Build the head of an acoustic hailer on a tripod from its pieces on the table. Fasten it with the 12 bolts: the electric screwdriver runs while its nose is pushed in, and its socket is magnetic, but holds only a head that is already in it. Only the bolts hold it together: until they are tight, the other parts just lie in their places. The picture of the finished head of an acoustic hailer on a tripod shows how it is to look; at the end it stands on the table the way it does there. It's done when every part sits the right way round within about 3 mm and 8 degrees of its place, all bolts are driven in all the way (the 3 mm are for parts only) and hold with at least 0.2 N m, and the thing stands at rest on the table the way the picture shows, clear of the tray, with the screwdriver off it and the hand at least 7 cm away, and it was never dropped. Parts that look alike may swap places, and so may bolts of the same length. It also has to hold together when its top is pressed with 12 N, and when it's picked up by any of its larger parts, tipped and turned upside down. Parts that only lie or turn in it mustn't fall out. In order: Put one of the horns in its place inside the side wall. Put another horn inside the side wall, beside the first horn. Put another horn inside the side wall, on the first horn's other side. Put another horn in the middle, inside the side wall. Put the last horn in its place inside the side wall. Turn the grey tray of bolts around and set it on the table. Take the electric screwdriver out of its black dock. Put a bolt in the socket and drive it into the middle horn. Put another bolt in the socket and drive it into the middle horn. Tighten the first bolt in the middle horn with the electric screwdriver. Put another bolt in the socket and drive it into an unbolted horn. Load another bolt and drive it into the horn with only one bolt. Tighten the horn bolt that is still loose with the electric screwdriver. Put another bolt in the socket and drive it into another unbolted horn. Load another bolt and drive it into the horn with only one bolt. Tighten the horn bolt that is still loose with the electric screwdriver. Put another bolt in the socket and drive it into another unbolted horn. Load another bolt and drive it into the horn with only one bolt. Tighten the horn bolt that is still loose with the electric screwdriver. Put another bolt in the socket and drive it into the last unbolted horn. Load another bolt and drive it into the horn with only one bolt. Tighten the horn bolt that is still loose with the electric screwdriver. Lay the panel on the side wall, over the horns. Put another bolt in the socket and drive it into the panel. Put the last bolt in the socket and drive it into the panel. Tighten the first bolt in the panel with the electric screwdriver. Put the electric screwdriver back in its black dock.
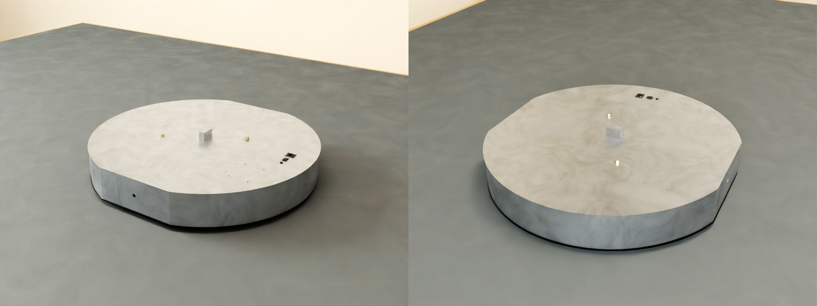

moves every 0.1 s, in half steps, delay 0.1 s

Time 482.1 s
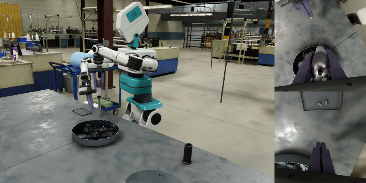C516 R428648635542578453575501567002e394583740 L437599619500600499595500533036e494547571

R537494445460484463500 L477484544
R526494461471490475500 L484488528
R516496479483494487500 L490492515
R508498493494496494500 L497496507
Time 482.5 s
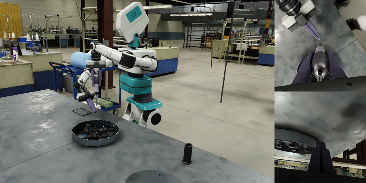C516 R434646626560555442568502573002e400596738 L433597626500600499595500533036e488545575

R502500499
hold
hold
hold
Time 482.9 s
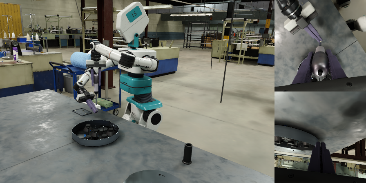C516 R434646626561555443568502574002e400597737 L433597626500600499595501533036e488545575

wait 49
L500506500
L502514499
L502526499
L503534501
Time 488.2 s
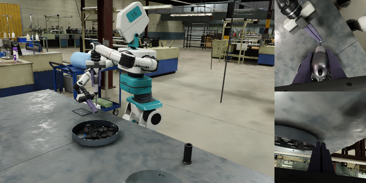C516 R434646626561555443568502574002e400597737 L433599626499600499595501533036e488547575

L504530502
L503522501
L502514499
L500508500
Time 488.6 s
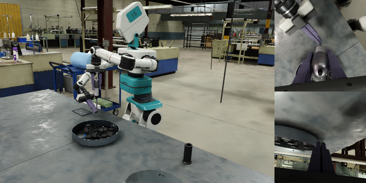C516 R434646626561555443568502574002e400597737 L434606626500600499595501533036e489550574

L497504499500494500500
R500498500 L496502498500488500500
L502500499500486500500
L507500503500488500500
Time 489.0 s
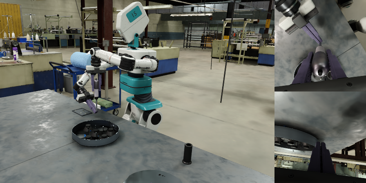C516 R434647626561555443568502573002e400596737 L434607625500600500593500538036e489550574

L503500505500488500500
L495500503500486500500
L496500498500486500500
L501500495501486502500
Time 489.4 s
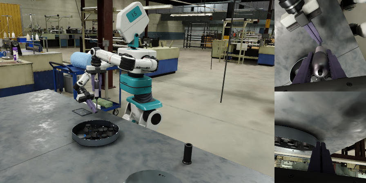C516 R434647626561555443568502573002e400596737 L434607626500600499588500547036e488550574

L503500498501486502500
L504500502498486501500
L498500504497486499500
L493500500500488500500
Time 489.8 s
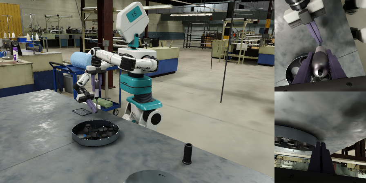C516 R434647626561555443568502574002e400596737 L434607626499600499583501556036e489549574

L498500497500488500500
L505500497501484502500
L504500500499464503500
L501500502500440500500e501488502
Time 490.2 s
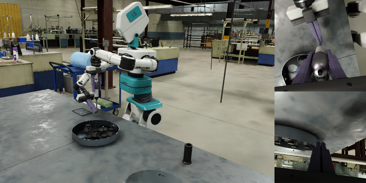C516 R434646626561555443568502574002e400596737 L434607626499600500575501567036e490549574

L498500501499426498500
L497500499500424500500
L500500500500424500500
L500500500500422500500
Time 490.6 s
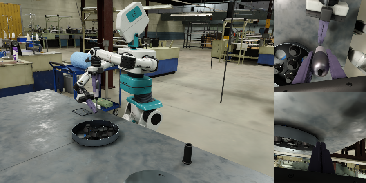C516 R434646626561555443568502574002e400597737 L433607626499600500529500596036e490547574

L500500500498422501500
L500498500498422501500
L500498500500424500500
L500500500500430500500e501486502
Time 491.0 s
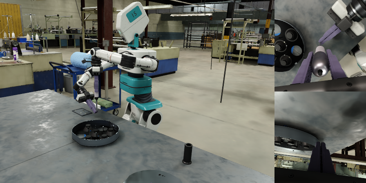C516 R434646626561555443568502574002e400596737 L433607625499600500464499593036e490546574

L500500500500468500500
L500500500500510500500
L500500500500520500500
hold
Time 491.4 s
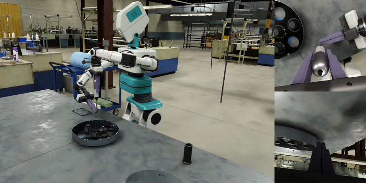C516 R434647626561555443568502574001e401596737 L432607625499600500456499590036e490545574

hold
hold
hold
hold
hold
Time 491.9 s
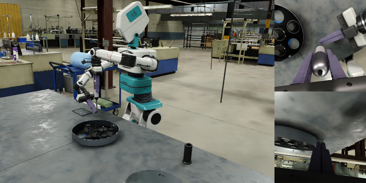C516 R434646626561555443568502574001e401596737 L432607625499600500458499591036e490545574

hold
hold
hold
hold
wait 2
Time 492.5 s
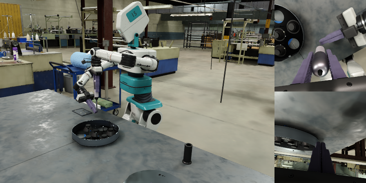C516 R434646626561555443568502574001e401596737 L432607625499600500458499591036e490545574

hold
hold
hold
hold
